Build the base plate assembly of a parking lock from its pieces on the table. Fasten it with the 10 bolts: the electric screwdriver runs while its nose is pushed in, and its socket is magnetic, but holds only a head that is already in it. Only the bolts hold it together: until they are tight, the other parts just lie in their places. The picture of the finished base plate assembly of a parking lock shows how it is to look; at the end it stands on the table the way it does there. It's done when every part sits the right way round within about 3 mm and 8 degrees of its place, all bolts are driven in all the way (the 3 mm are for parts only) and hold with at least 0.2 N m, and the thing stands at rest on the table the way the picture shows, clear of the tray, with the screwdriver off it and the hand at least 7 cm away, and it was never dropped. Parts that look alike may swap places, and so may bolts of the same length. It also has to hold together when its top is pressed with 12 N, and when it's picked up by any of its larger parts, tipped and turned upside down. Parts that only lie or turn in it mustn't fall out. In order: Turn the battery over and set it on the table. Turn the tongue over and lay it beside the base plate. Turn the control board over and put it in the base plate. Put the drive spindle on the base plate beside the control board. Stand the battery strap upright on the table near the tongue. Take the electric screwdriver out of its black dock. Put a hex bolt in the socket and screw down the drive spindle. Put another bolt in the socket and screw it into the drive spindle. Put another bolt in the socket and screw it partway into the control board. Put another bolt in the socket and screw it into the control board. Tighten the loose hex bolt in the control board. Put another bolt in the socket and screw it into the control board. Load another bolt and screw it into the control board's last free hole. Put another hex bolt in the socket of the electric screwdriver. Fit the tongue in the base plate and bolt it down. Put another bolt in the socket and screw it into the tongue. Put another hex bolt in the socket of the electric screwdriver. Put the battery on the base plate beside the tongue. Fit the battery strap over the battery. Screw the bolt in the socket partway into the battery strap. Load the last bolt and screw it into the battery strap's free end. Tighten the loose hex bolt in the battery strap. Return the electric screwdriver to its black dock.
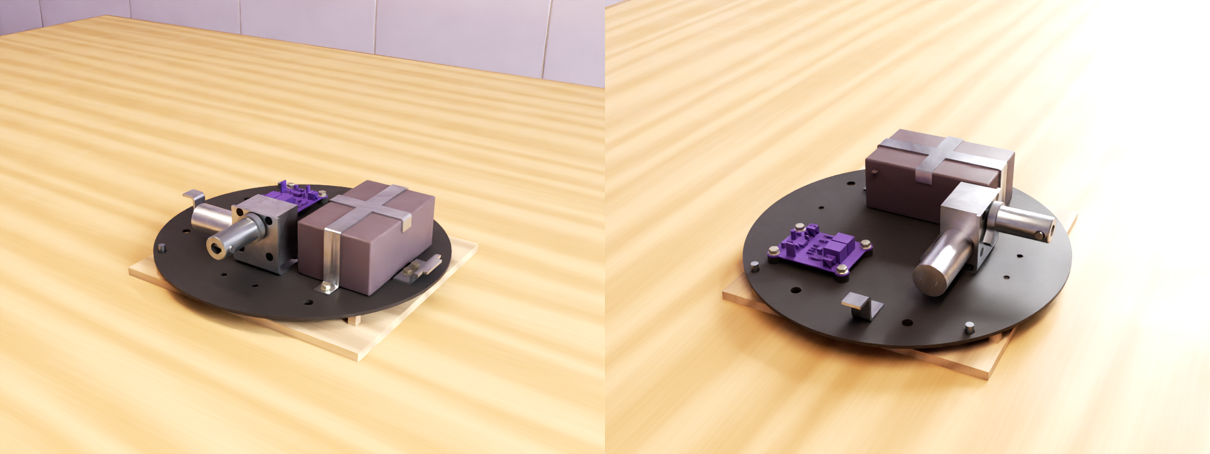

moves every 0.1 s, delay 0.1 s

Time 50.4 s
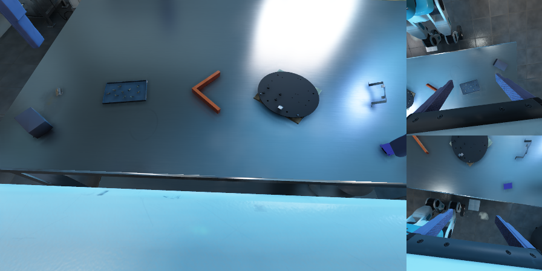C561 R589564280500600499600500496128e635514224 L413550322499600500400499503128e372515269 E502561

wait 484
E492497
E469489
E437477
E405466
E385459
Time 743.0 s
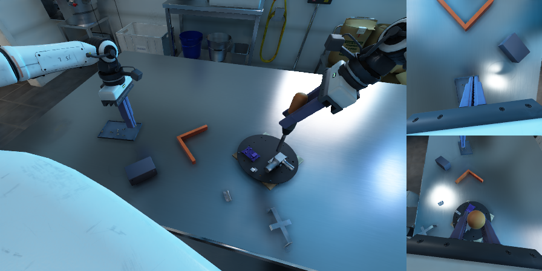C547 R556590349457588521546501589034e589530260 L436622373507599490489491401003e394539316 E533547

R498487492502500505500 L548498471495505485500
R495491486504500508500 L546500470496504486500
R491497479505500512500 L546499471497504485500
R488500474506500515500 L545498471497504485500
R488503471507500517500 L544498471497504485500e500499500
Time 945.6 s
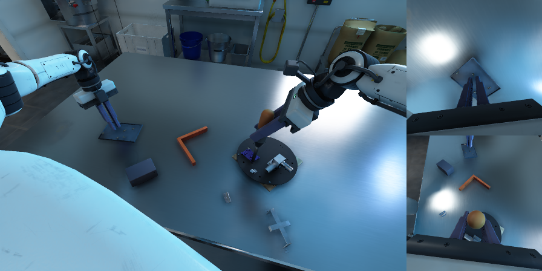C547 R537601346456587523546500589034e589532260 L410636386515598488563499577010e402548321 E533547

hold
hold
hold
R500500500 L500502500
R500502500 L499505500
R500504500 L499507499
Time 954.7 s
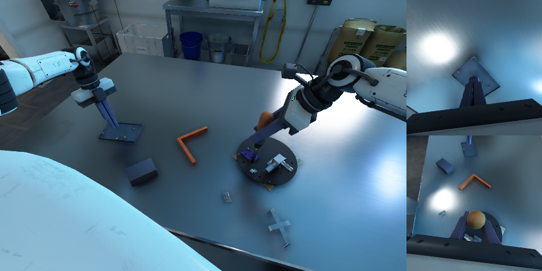C547 R537603346456587523547500588034e589533260 L409633385515598488563499577003e400547321 E533548

hold
hold
hold
hold
hold
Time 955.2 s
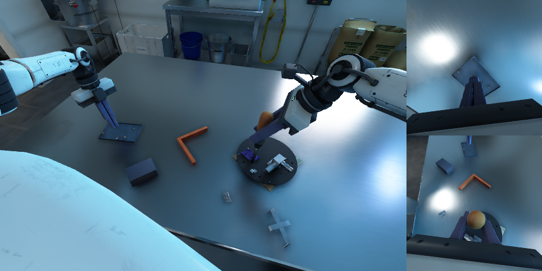C547 R537603346456587523547500588034e589533260 L409633385515598488563499577003e400547321 E533548

hold
hold
hold
hold
hold
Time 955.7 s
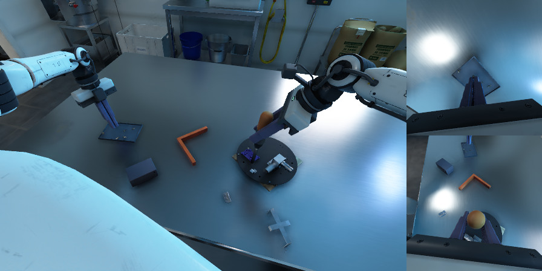C547 R537603346456587523547500588034e589533260 L409633385515598488563499577003e400547321 E533548

hold
hold
hold
hold
hold
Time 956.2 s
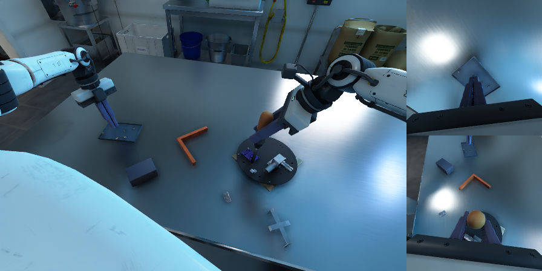C547 R537603346456587523547500588034e589533260 L409633385515598488563499577003e400547321 E533548

hold
hold
R500504500
R500502500
R500497500
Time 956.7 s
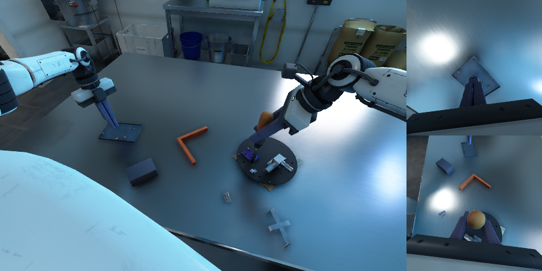C547 R537603346456587523547500588034e589533260 L409633385515598488563499577003e400547321 E533547

R500491500
R500483500
R500473500
R499472501500501500500
R499472504500502500500 L500500500
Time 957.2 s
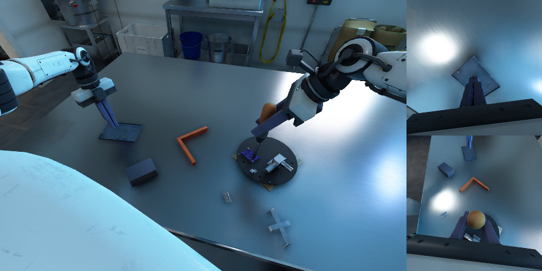C547 R537593347456587523547500588034e589527260 L409633385515598488563499577003e400547321 E533547

R499477512500507500500
R499484520500513500500
R499494526500517499500
R500502529500519499500
R500511523501515500500
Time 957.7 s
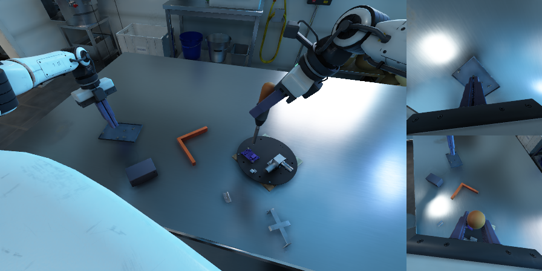C547 R536587358464587533568500574034e581523264 L409633385515598488563499577003e400547321 E533547

R501519513501509500500
R501522506500505500500
R500521501
R499517499
R501511499
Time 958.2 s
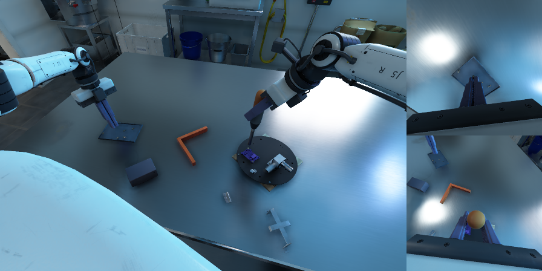C547 R536597361467587536574500567034e578528265 L409633385515598488563499577003e400547321 E533547

hold
R501501499
hold
R500499500
hold
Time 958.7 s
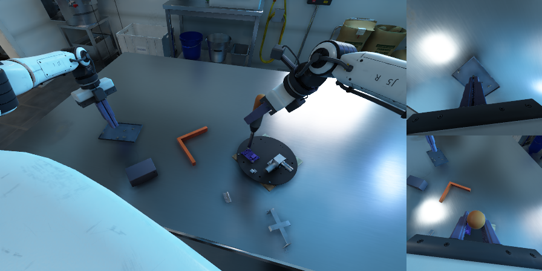C547 R537600361467587536574500567034e578529265 L409633385515598488563499577003e400547321 E533547

hold
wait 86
R500500500
R500502500
R500503500
R500504500
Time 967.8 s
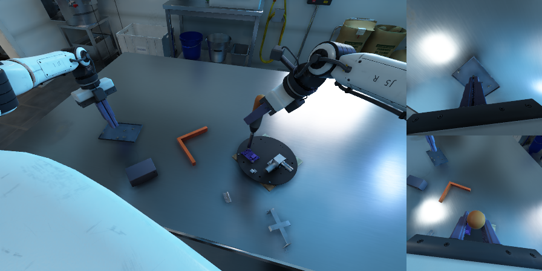C547 R536600362467587536574500567034e578530265 L409633385515598488563499577003e400547321 E533547

R500505500
R501505500
R501505500501500500500
R501507500
R501507500
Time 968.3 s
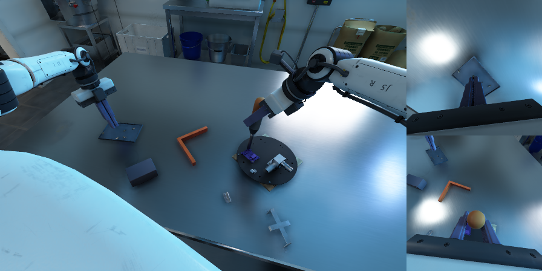C547 R537602362467587536574500567034e578531266 L409633385515598488563499577003e400547321 E533547

R500507500
hold
hold
hold
R500506501
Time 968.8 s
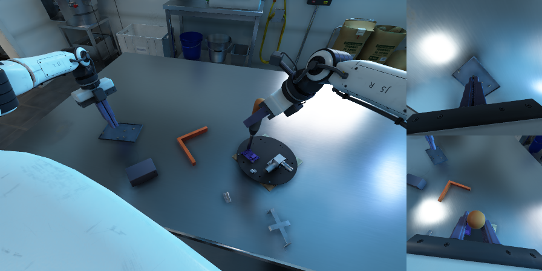C547 R537603362467587536574500567034e578532266 L409633385515598488563499577003e400547321 E533547

hold
hold
hold
hold
R499505500
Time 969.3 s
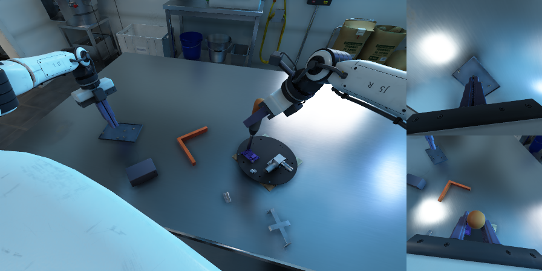C547 R537603362467587536574500567034e578532266 L409633385515598488563499577003e400547321 E533547

hold
hold
hold
hold
hold
